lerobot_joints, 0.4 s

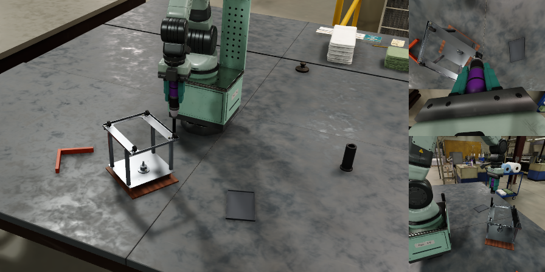R joints -8 16 5 111 -2 53 2, 410 58 331, -1 0 -100, -21 98 0, 33. Camera 1627 648 1026, -79 -31 -53, -39 92 4
{"j1.pos": -8.3, "j2.pos": 16.5, "j3.pos": 4.6, "j4.pos": 110.7, "j5.pos": -1.6, "j6.pos": 53.2, "j7.pos": 1.7, "grip.pos": 35}

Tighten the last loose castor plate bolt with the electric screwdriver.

{"j1.pos": -8.1, "j2.pos": 15.2, "j3.pos": 4.6, "j4.pos": 109.2, "j5.pos": -1.4, "j6.pos": 55.5, "j7.pos": 1.5, "grip.pos": 0}
